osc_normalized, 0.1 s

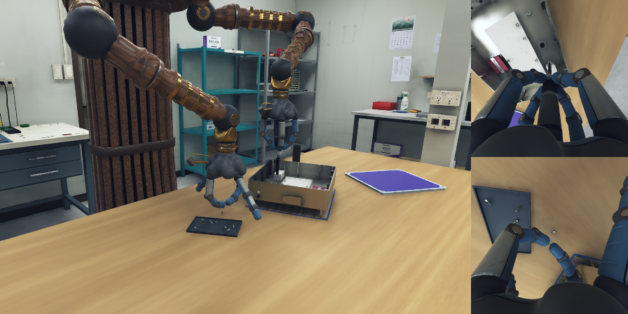R 533 -41 791, 0 0 -100, 8 100 0, 6, tips 0 -13 163, 146 0 157, 0 13 163, -146 0 158. L 502 271 937, 0 1 -100, -71 -71 -1, 22, tips 0 20 178, 20 -2 177, -4 -22 177, -22 3 178. Base. Camera 1220 -706 1198, -67 70 -25, 72 70 1

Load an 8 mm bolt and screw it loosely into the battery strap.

[-0.002, -0.004, -0.004, -0.002, 0.002, -0.014, 0.94, 0.000, 0.000, 0.000, 0.000, 0.000, 0.000, 0.000, 0.000, 0.000, 0.000, 0.000, 0.000, 0.000, 0.000, 0.000, 0.000, 0.000, 0.000, 0.93, 0.000, 0.000, 0.000, 0.000, 0.000, 0.000, 0.000, 0.000, 0.000, 0.000, 0.000, 0.000, 0.000, 0.000, 0.000]
